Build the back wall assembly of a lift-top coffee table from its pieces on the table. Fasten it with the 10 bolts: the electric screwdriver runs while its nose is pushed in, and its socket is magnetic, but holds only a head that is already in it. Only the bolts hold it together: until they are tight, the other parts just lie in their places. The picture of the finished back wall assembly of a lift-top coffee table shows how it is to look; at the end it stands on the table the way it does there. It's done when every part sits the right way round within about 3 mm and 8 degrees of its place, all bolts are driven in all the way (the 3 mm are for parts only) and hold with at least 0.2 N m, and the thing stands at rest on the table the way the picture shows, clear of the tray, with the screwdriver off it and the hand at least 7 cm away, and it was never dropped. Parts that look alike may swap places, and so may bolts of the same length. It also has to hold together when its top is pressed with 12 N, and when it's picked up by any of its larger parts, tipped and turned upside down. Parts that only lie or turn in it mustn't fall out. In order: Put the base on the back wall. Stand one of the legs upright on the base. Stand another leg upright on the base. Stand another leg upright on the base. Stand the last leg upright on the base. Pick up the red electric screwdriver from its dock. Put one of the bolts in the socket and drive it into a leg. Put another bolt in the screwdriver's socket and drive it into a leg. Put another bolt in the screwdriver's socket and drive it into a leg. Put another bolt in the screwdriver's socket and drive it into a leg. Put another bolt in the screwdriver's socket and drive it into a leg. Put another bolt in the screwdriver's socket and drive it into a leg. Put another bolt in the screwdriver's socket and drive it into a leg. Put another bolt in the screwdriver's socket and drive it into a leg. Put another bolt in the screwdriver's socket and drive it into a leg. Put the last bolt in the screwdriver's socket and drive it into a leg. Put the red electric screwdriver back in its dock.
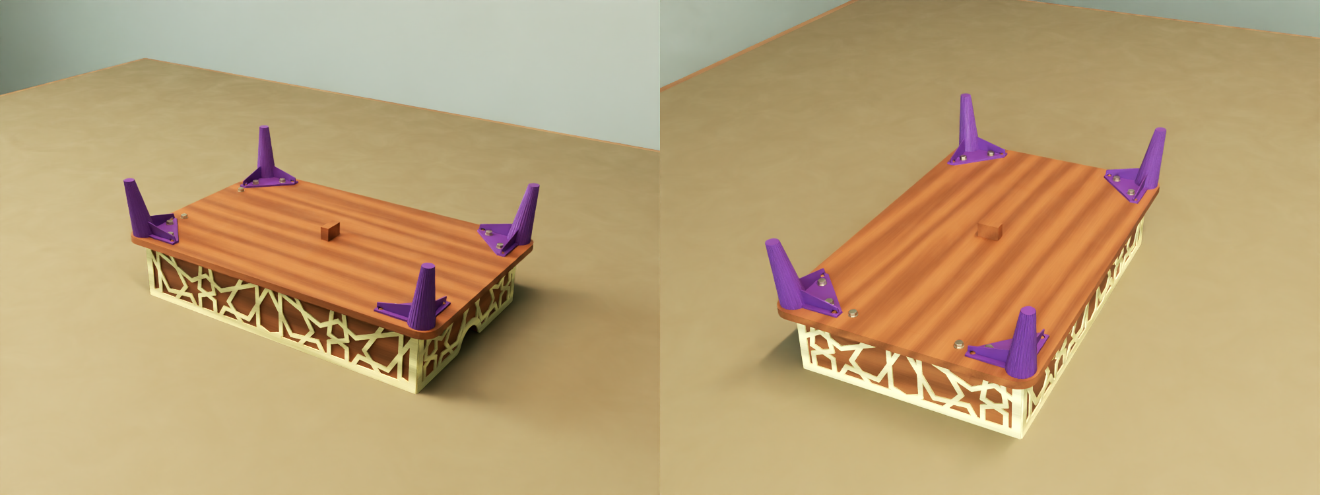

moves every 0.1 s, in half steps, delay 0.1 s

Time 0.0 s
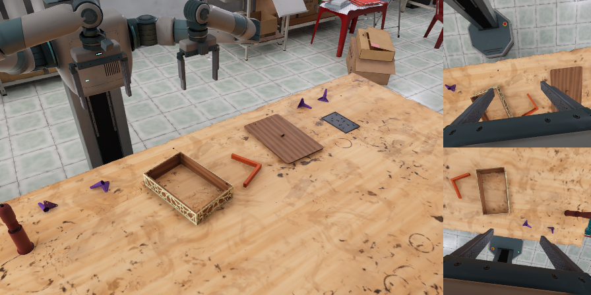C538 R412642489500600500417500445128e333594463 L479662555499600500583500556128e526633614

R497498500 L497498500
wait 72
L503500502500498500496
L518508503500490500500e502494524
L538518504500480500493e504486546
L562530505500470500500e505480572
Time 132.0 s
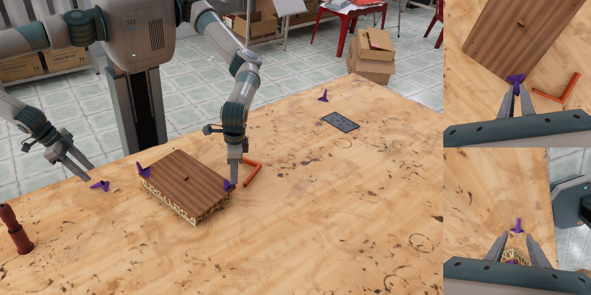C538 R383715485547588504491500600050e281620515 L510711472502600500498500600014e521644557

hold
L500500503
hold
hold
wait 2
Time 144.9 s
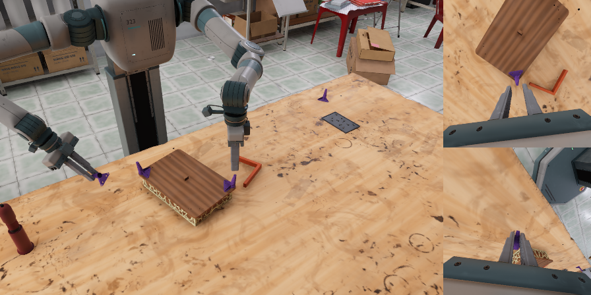C538 R386718485555583506529474592014e282621514 L511694472501600500498500600030e523635556

R506490505531544493500
R505490504531544493500
R506490502531542493500
R506490502532542492500
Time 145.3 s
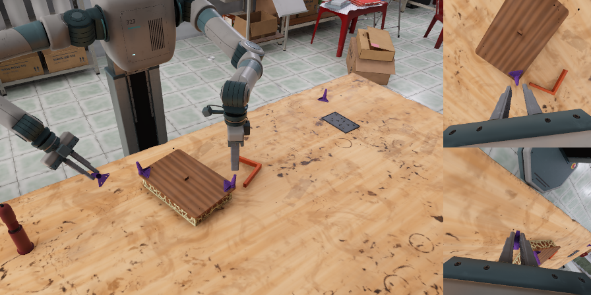C538 R387717485559580506548459578014e281621515 L511694472501600500498500600030e523635556

R508490503533542493500
R508492503533542493500
R508490503533540493500
R508490503533540493500
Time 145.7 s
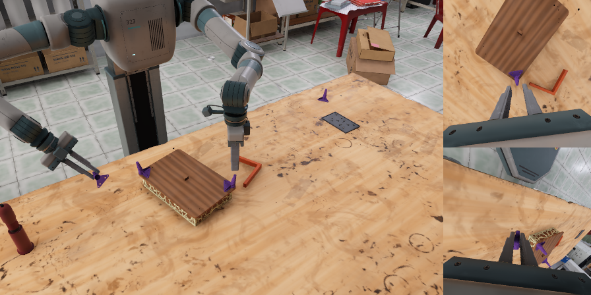C538 R388716485563577506561446558014e281620515 L511694472501600500498500600030e523635556

R508490503535540491500
R509492505536540493500
R510494503536538493500
R509496505536538493500
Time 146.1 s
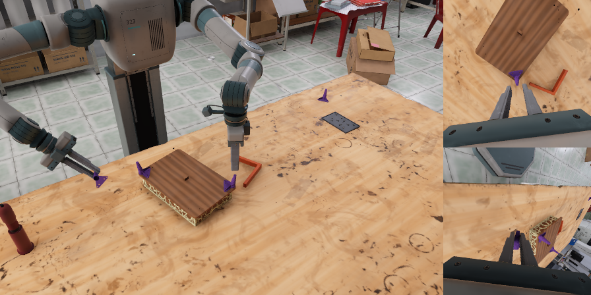C538 R389715485568573506568434533014e280620516 L511694472501600500498500600030e523635556

R509498505536538493500
R508500503538538494500
R508502503538536494500
R508502503539536492500
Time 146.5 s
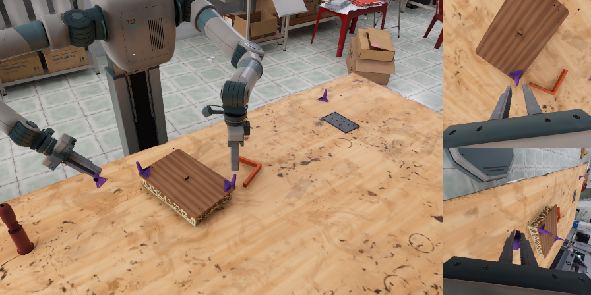C538 R390715486572570506569428505014e280620516 L511694472501600500498500600030e523635556

R505504504539536492500
R505504504539536492500
R503502502541534493500
R503502502541534493500
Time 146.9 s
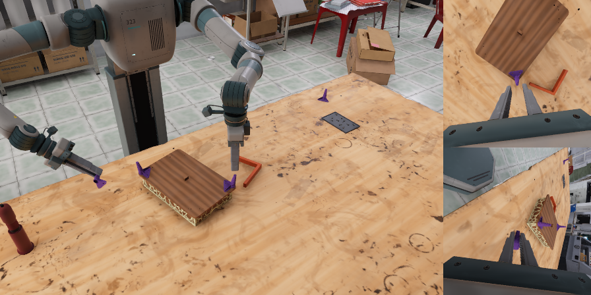C538 R391716486575565506565427478014e281621515 L511694472501600500498500600030e523635556

R503502502541534493500
R505502504541532493500
R505502504541532493500
R503500502543532493500
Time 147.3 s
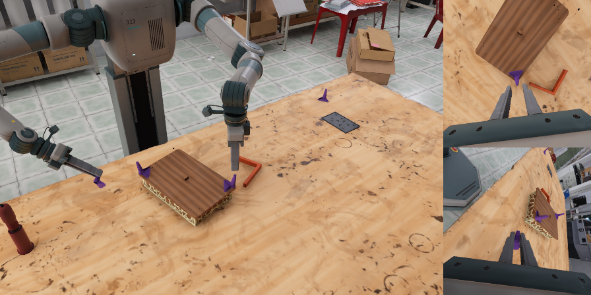C538 R392717486579561506556433452014e281622515 L511694472501600500498500600030e523635556

R503500502543532493500
R502502504543532493500
R502502504543530493500
R500502503543530493500
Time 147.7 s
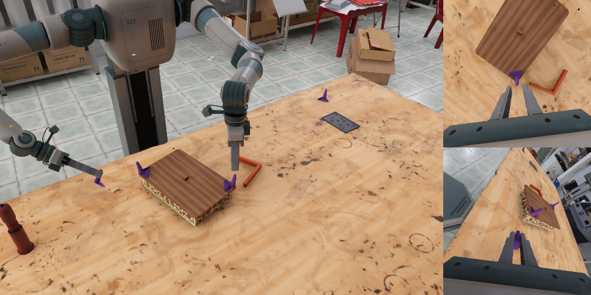C538 R392717486582557506544445429014e282622514 L511694472501600500498500600030e523635556

R502502501543528493500
R502502501543528493500
R503504502543528493500
R502502501546528493500
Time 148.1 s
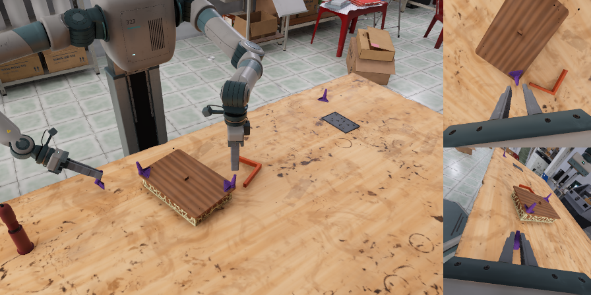C538 R392718486585552506530462413014e282623514 L511694472501600500498500600030e523635556

R503502502546526493500
R503502502546524493500
R503502502542522495500
R502502501536520495500
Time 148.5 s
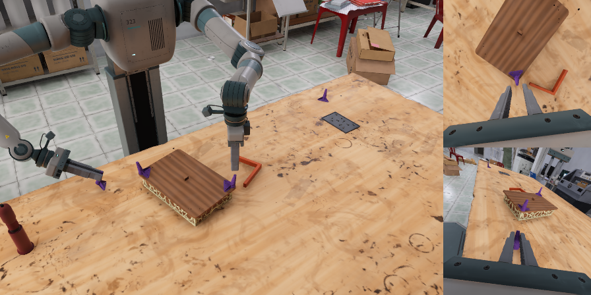C538 R392719486588548506516483403014e283625513 L511694472501600500498500600030e523635556

R502500501528516496500
R502500501520512498500
hold
R500498503506504499500
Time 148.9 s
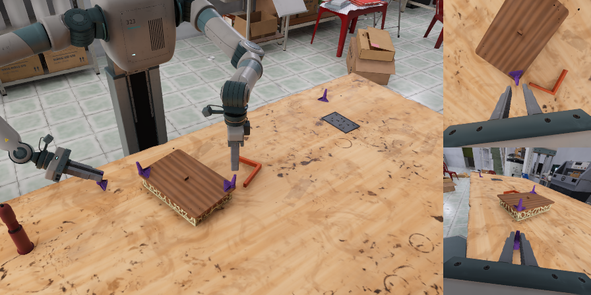C538 R393719486589545506508498400014e284626512 L511694472501600500498500600030e523635556

hold
hold
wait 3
R500504503
R500510503
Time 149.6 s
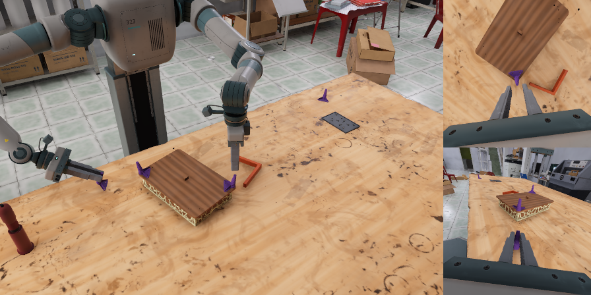C538 R393719486589545506506500400014e284626512 L511694472501600500498500600030e523635556

R498516503
R493516502
R489514501
R486512502
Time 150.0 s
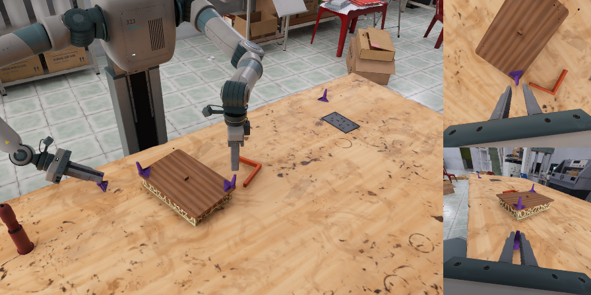C538 R392721486589545506506500400014e284627511 L511694472501600500498500600030e523635556

R484512501
R483514499
R483518499
R484518501
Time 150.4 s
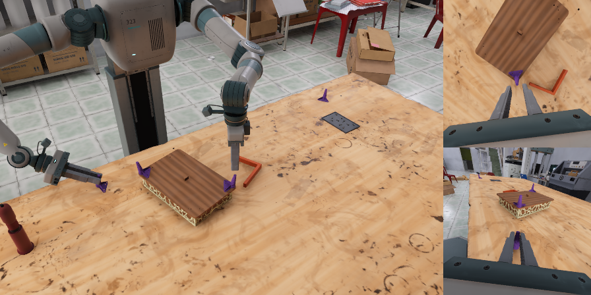C538 R390722486590544506506500400015e284627511 L511694472501600500498500600030e523635556

R489514501
hold
hold
hold
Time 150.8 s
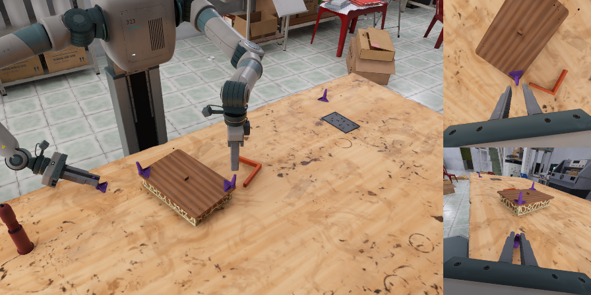C538 R388725486590544506506500400014e285628511 L511694472501600501498500600030e523635556

hold
hold
R500500503500500500520
hold
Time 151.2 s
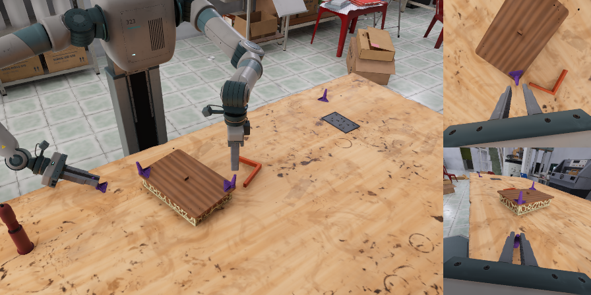C538 R388725485589544506506500400014e285628511 L511694472501600500498500600030e523635556

hold
hold
R500498503
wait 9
R500488503
R502464501
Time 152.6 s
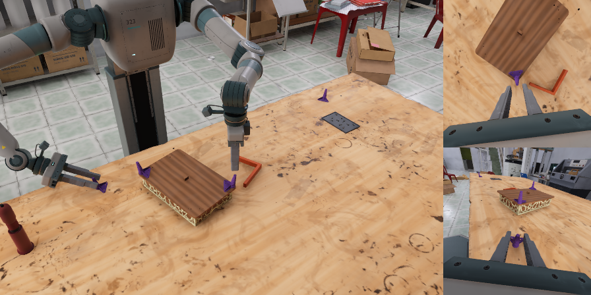C538 R388725485589544506506500400034e285628511 L511694472501600500498500600030e523635556

R502444501496498502500
R503442502486494505500
R503452502477488507500
R503472502469482511500
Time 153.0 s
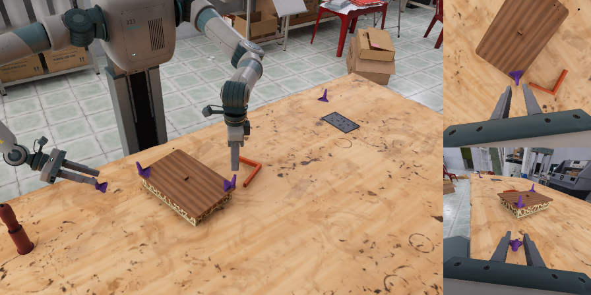C538 R388719485589545506507498400034e282624514 L511694472501600501498500600030e523635556

R502484501462478513504
R502494501459476514500
R499496502456474514500
R499498502456472514500
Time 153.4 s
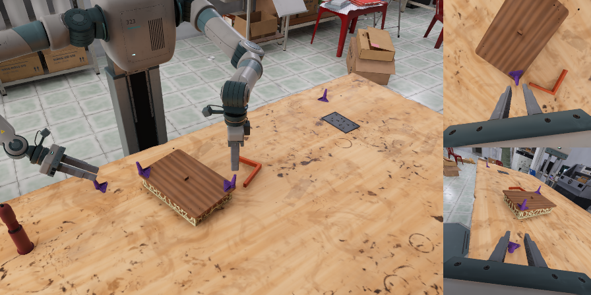C538 R388716485585552506518481403038e281622516 L511694472501600501498499600030e523635556

R499496502456472514500
R499496502459470514500
R499498502461470515500
R500498500461470515500
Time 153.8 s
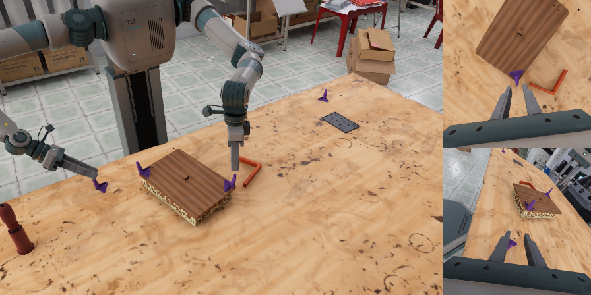C538 R388716486580559506534463414038e280620517 L511694472501600500498500600030e523635556

R502498501461470515500
R500498503461468515500
R500496503462466513500
R502496504463466515500
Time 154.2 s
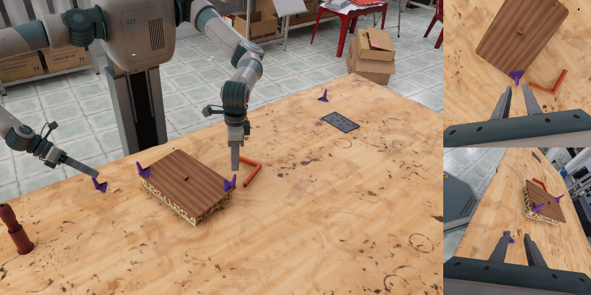C538 R388716485575566505550450429038e280620517 L511694472501600501498500600030e523635556

R502496501463466515504
R502498501465466516500
R500498500465464516500
R499498502465462516500
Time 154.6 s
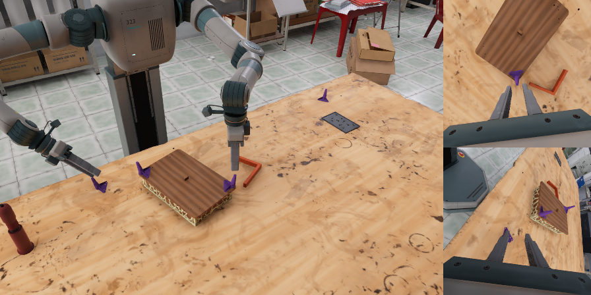C538 R388716486568573505565442450042e280620516 L511694472501600501498500600030e523635556

R499498502468462515500
R500496503468462515500
R499496502469460514500
R500496503469460514500
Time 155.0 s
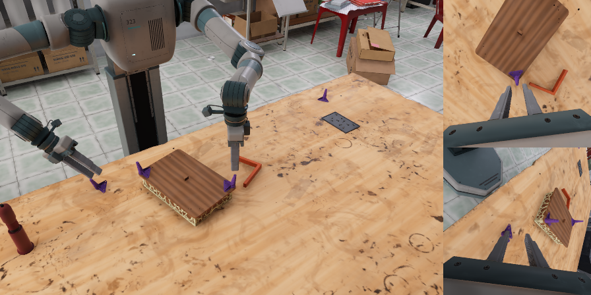C538 R388716485561579505577442475042e281620515 L511694472501600501498500600030e523635556

R499496502471460515500
R500498503472460516500
R499498502472458516500
R499498504473456515500
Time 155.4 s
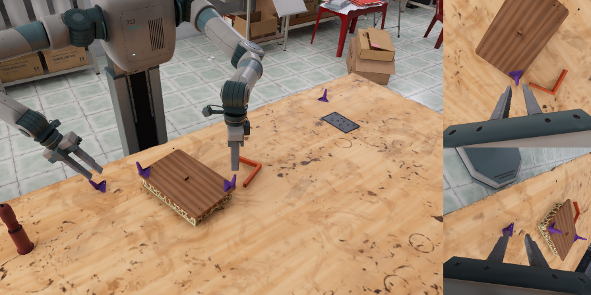C538 R388716485554584504584446501042e282621514 L511694472501600500498500600030e523635556

R498498503475456516504
R498496503475456516500
R499496502477456517500
R500496503478456516497
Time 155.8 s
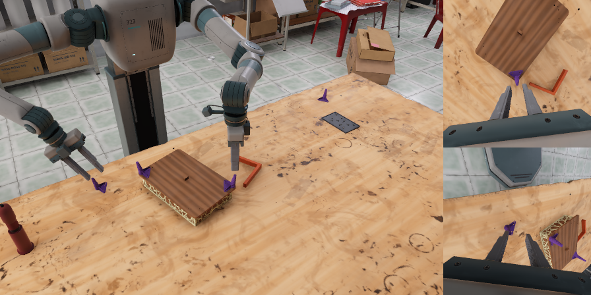C538 R387716486546589504585455527046e284622511 L511694472501600501498500600030e523635556

R500496503478456516500
R498496503481454515500
R496496502481454515500
R499496502482454517500
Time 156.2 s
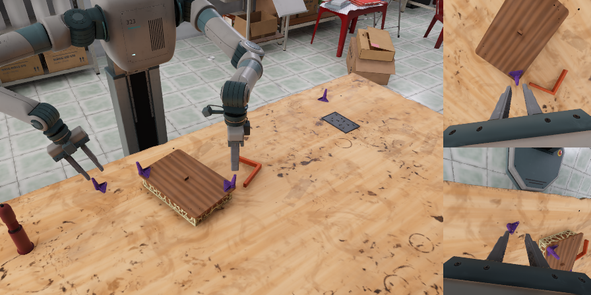C538 R387715486538593503579466551043e286624509 L511694472501600501498500600030e523635556

R499496502482454517503e526506472
R500494503484454518500
R500494503485452516500
R499494502487452517500
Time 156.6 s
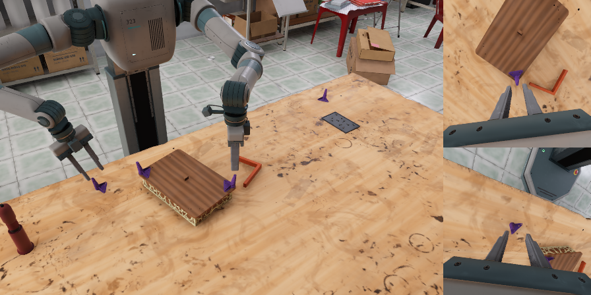C538 R387715485529596503566478571046e290625505 L511694472501600500498500600030e523635556

R499496502488452516500
R499496502488452516500
R498496503489452517505
R498496503489452517500
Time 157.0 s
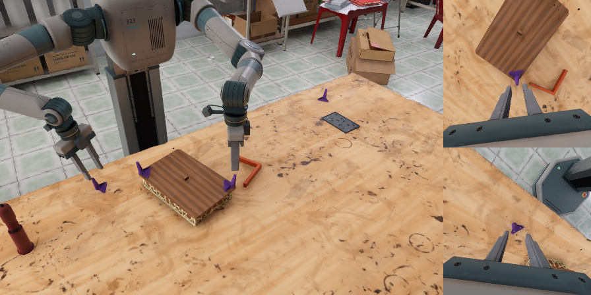C538 R387715485520598502548488587046e293626502 L511694472501600501498500600030e523635556

R499496502491452518500
R499498502494450518500
R499500502494450518500
R499502502495452516500e536506470
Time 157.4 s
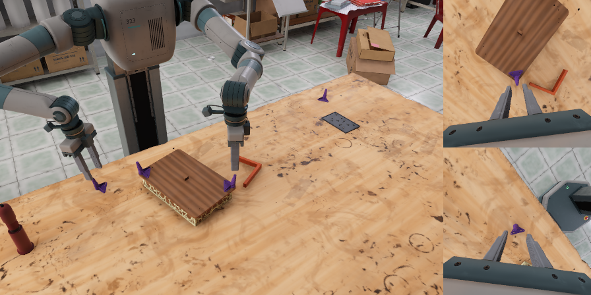C538 R387714485511599502525496597051e298628498 L511694472501600500498500600030e523635556

R499502502496456515503
R497502500497464513500
R497500500497472510497
hold
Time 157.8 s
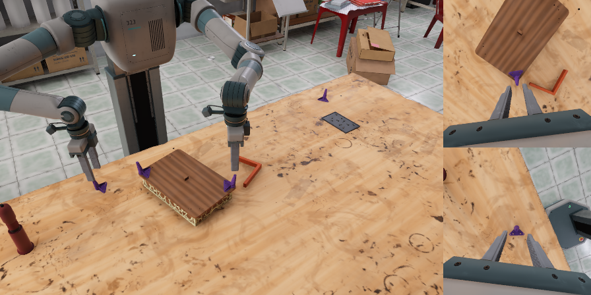C538 R386715485503600501501499600054e302629494 L511694472501600501498500600030e523636556

hold
R500498503
hold
hold
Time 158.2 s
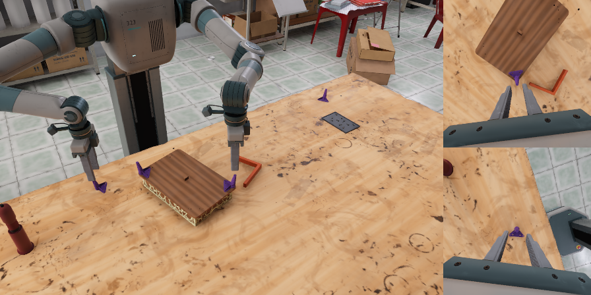C538 R386715485500600500494500600049e304629493 L511694472501600500498500600030e523636556

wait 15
R500498503500498500486
R497512500500494500500
R493530499500486500485
R491544498500486500500
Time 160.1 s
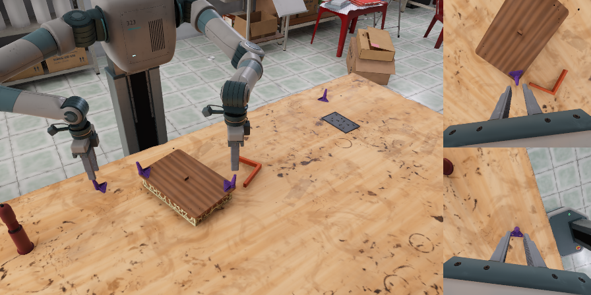C538 R386716485500600500492500600034e304629493 L511694472501600500498500600030e523636556

R493548499500488500500
R494544501
R499542502
R499530504
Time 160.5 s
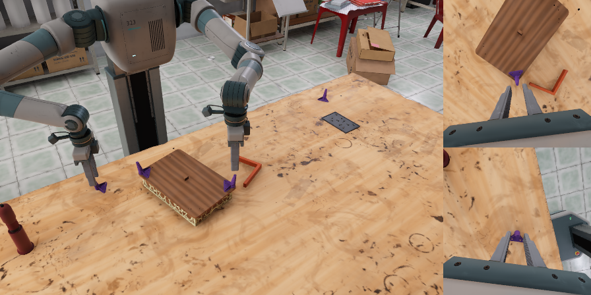C538 R385723485500600501486499599034e304631493 L511694472501600500498500600030e523636556

R500518503
hold
hold
hold
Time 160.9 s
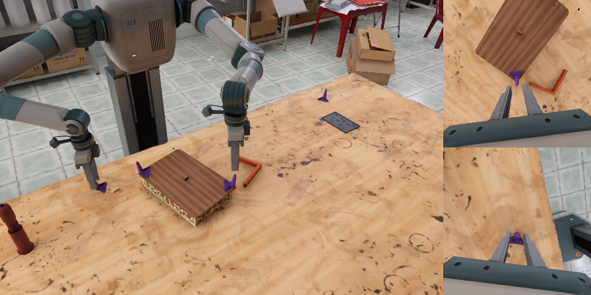C538 R385727485500600501486499599034e305633493 L511694472501600500498500600030e523636556

hold
hold
R500498503500500500466
hold
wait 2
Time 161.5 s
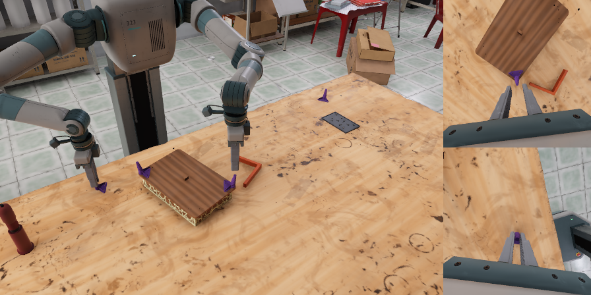C538 R385727485500600501486499599014e305633493 L511694472501600500498500600030e523636556

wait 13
R500494503 L501498506
R500472503 L511498519500498500500
R504446501 L523498536500494500504
R523422493499492502500 L541500562500490500500
R548414481499484502500 L553502582500486500500
